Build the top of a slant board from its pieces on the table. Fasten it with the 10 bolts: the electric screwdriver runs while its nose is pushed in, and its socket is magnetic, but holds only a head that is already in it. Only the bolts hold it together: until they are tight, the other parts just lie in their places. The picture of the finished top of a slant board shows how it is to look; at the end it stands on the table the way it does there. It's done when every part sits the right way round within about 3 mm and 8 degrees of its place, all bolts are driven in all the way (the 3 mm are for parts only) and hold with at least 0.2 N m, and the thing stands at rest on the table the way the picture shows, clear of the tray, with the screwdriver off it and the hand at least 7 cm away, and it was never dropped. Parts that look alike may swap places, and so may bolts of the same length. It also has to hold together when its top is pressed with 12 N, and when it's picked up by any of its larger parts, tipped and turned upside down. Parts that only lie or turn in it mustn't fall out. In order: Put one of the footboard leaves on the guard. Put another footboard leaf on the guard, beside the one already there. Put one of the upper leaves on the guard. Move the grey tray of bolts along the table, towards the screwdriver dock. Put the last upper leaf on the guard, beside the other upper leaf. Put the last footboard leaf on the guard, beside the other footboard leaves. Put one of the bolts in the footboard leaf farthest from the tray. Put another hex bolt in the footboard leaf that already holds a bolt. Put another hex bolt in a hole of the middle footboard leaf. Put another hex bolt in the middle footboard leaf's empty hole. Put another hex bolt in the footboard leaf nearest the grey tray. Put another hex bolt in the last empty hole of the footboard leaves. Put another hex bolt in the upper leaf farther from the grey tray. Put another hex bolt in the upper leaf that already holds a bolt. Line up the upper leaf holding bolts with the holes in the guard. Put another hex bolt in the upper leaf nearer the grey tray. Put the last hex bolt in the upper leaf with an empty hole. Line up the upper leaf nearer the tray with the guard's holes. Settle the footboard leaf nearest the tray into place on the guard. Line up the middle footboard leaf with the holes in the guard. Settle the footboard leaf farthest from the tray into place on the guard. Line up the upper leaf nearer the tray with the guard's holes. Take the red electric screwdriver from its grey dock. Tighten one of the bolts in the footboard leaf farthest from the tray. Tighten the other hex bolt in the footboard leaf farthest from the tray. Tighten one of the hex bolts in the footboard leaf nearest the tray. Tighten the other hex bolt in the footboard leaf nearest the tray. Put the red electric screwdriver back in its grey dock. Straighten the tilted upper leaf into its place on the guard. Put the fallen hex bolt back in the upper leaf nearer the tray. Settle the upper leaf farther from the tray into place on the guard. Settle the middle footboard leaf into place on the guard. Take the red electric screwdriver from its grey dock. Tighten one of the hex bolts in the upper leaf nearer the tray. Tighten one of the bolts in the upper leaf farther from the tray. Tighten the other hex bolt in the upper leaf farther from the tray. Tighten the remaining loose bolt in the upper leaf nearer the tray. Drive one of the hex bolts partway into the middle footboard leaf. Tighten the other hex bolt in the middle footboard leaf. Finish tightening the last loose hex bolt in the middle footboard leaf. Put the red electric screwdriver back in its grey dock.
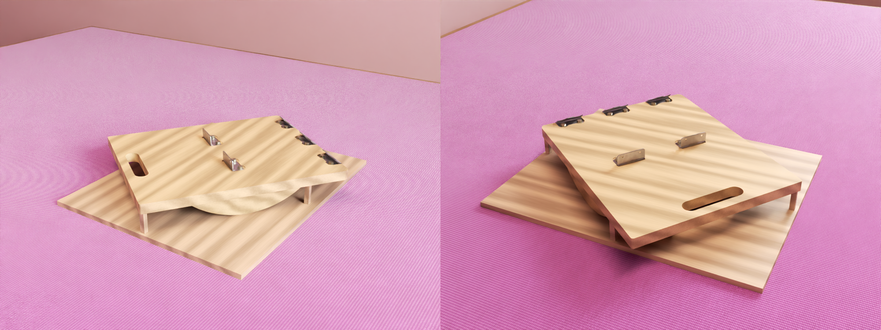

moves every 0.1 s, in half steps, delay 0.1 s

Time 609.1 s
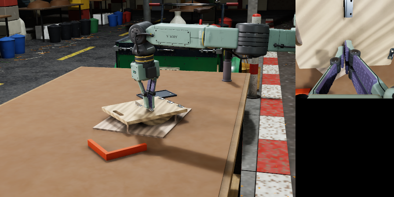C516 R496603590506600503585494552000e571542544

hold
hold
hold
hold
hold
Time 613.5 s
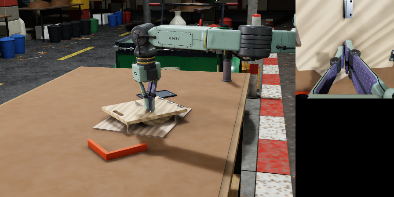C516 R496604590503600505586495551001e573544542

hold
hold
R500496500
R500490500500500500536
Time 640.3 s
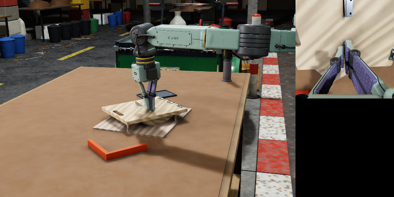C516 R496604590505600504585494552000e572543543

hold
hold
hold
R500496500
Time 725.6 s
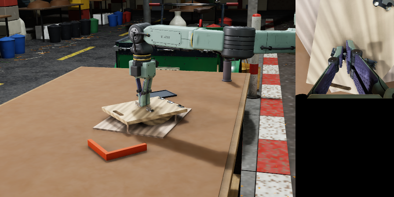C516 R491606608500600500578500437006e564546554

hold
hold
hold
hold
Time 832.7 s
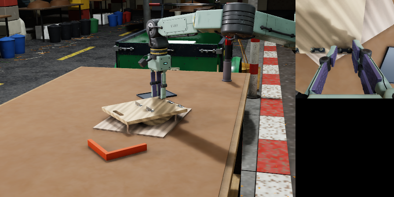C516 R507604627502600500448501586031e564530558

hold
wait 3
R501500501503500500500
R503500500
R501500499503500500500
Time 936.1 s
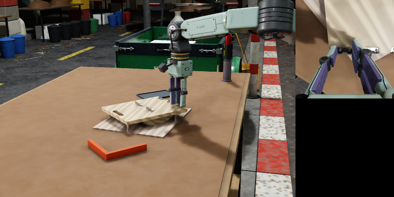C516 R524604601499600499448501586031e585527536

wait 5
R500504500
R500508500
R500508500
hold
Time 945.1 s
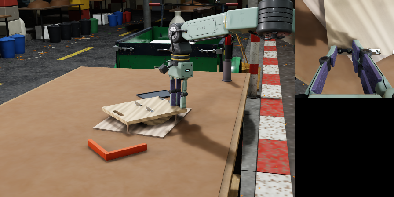C516 R524605601498600497448501586031e584527536

hold
hold
hold
hold
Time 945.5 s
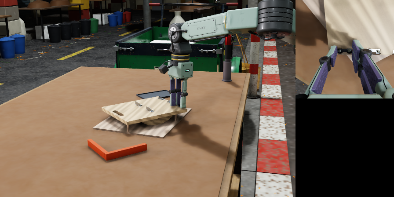C516 R524605601498600497448501586031e584527536

hold
hold
hold
hold
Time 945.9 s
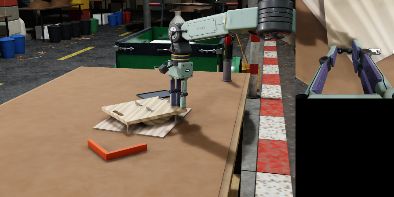C516 R524605601498600497448501586031e584527536

hold
hold
hold
hold
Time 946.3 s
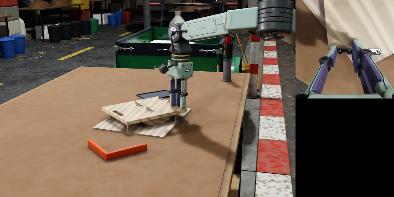C516 R524605601498600497448501586031e584527536

hold
hold
hold
hold
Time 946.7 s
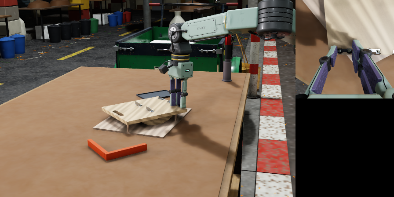C516 R524605601498600497448501586031e584527536

hold
hold
hold
hold
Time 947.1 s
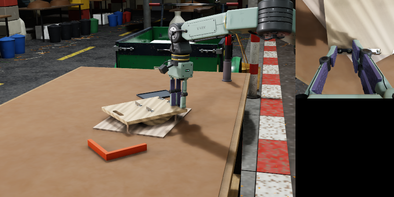C516 R524605601498600497448501586031e584527536

hold
hold
hold
hold
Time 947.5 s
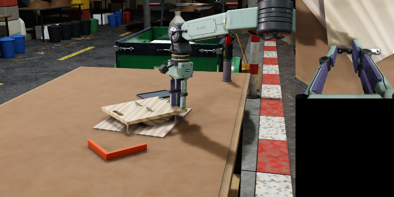C516 R524605601498600497448501586031e584527536

hold
hold
hold
hold
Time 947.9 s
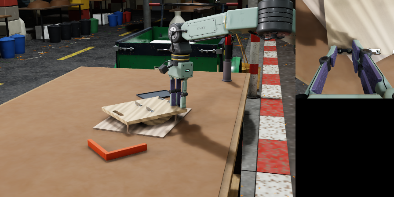C516 R524605601498600497448501586031e584527536

hold
hold
hold
hold
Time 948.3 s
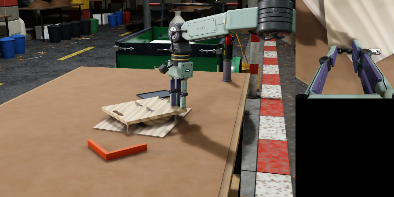C516 R524605601498600497448501586031e584527536

hold
hold
hold
hold
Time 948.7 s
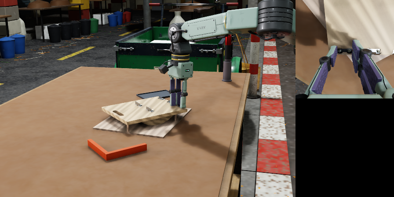C516 R524605601498600497448501586031e584527536

hold
R500500500500500500514
R500500500500500500507
hold
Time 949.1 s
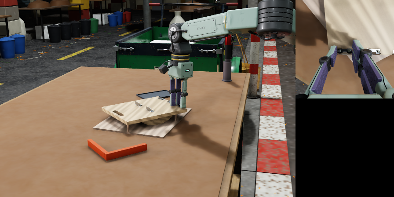C516 R524605601498600497448501586035e584527536

hold
hold
hold
R500498500
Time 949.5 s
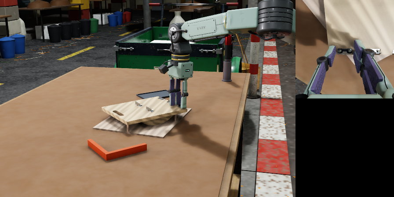C516 R524605601498600497448501586039e584527536

R500492500500500500504
R499486499500500500506
R499482499
R499484499
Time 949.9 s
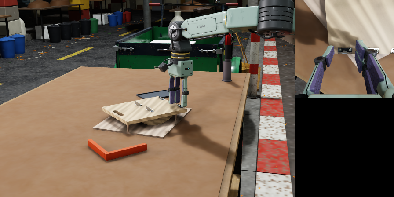C516 R523603600498600497448501586045e585526536

hold
hold
hold
hold
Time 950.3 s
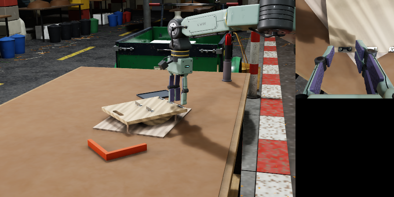C516 R523602600498600497448501586045e585525536

hold
hold
hold
hold
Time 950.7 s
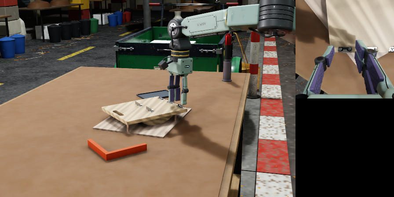C516 R523602600498600497448501586045e585525536

hold
hold
hold
hold
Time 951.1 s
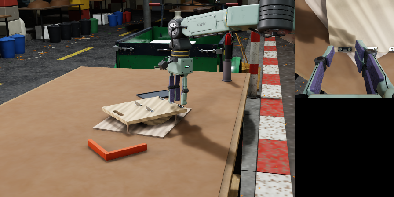C516 R523602600498600497448501586045e585525536

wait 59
R501500501500500500464
R517502506501500499500
R538506510503500497500
R545508512503500497500
R542508512503500497500
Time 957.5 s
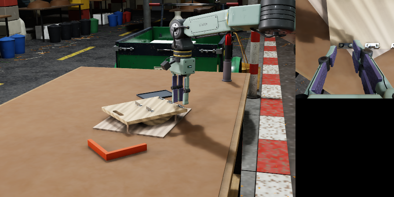C516 R527602602499600498448501586029e586525535

R528506509
hold
R501500501
hold
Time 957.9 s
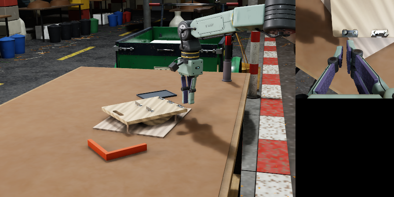C516 R533603603500600500448500586007e588525534

hold
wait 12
R500504500
R500516500
R500522500
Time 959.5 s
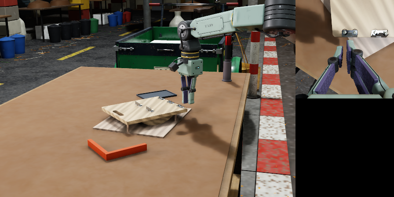C516 R533604603500600500448500586007e588525534

R497518500
R496508499
hold
R497500497
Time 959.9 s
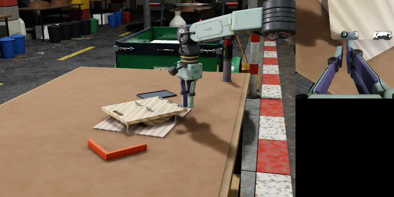C516 R533607603500600500448500586007e587527534

R496500499
R497498500500500500513
R501498501
R504492501
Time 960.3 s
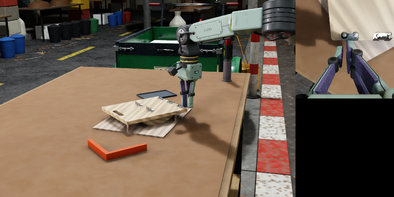C516 R532607603500600500448500586008e587527534

R501480501
R486472497500500500524
R453476487
R438484482
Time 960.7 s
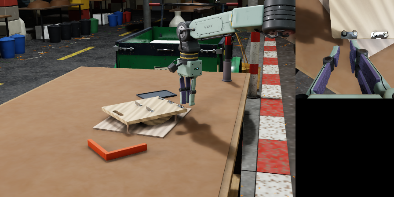C516 R532603603500600500448500586025e588525534

R459494490
hold
R500500500
hold
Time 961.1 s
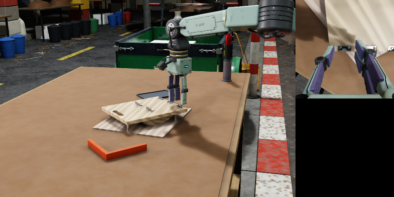C516 R523601601500600500448500586044e585526536

hold
hold
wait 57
R500498500
R497484503500496500500
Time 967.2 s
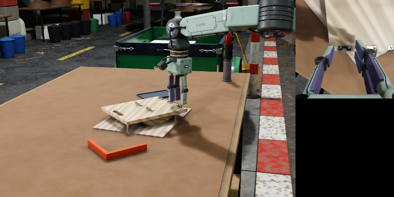C516 R523601601500600500448500586044e585526536

R491468503500490500472
R474470505500470500500
R456482509500448500500
R443492511500434500500e464508529
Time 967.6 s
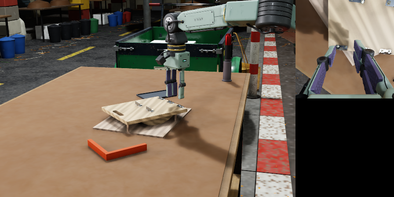C516 R520596602500600500436500577034e584523538

R440496511500432500500e460528525
R439498509500430500500
R440498508500432500500
R439500509499430501500
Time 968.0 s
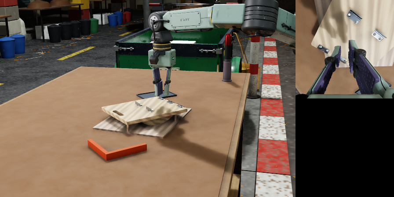C516 R507595604501600500407501536016e576526544

R442502509499432501500
R445502509500432503500
R445500509500430503500
R445502509500432500500
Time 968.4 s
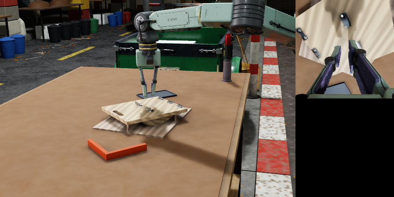C516 R495596606500600500401500486016e569526552

R448508509501436499500
R460518508501454496500
R480528503503478494500
R493524498503492494500
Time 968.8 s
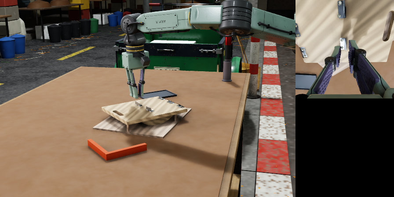C516 R486598607503600501414503450016e563528562

R499510499501498499500
hold
hold
hold
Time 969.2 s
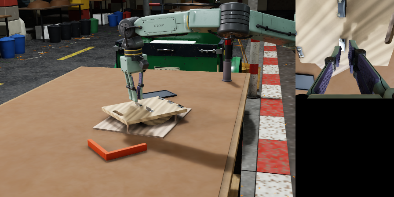C516 R485600607504600502415505448016e561531562

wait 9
R500502500
R501510499
R501518499
R499520499
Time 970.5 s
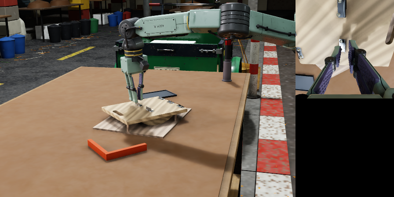C516 R486602607504600502415505448016e561531562

R499518499
R500510500
R500504500
R500502500500500500484
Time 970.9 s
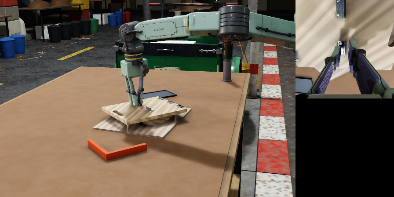C516 R485604607504600502415505448016e561533562

hold
hold
hold
hold
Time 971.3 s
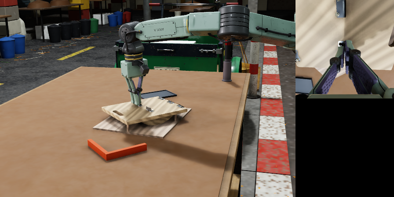C516 R485604607504600503415505448001e561533562

hold
hold
hold
hold
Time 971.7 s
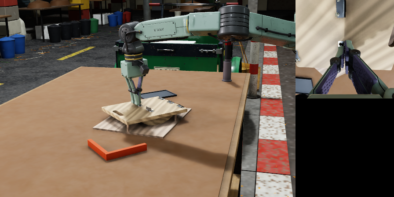C516 R485604607504600503415505448000e561533562

hold
hold
hold
hold
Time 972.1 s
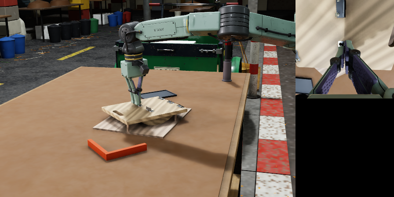C516 R485604607504600503415505448000e561533562

hold
hold
R500502500
R501502501
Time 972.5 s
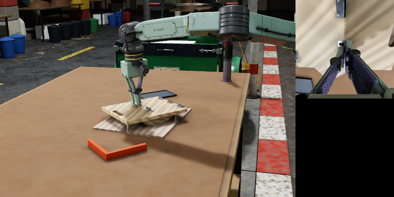C516 R485604607504600503415505448000e561533562

hold
hold
hold
hold
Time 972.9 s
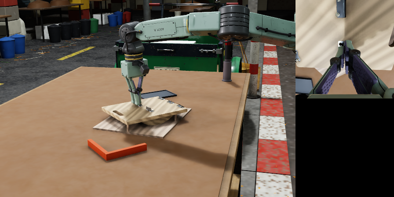C516 R486604607504600502415505448000e561533562

hold
hold
hold
hold
